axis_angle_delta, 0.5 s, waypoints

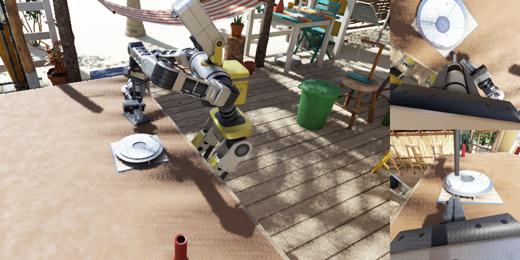R 385 -72 73, -16 94 -29, 96 22 20, 2. L 381 -14 244, 0 0 -100, 62 -78 0, 33. Base. Camera 498 1232 873, -25 -79 -55, -96 28 4

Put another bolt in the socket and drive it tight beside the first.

right position: -0.5 3.3 0.6; rotation: 0.53 0.81 -0.23 15.6; gripper: 0.0
left position: 0.0 0.0 -0.2; rotation: -0.87 -0.12 -0.47 0.1; gripper: 2.3
base: 0.0 0.0 0.0
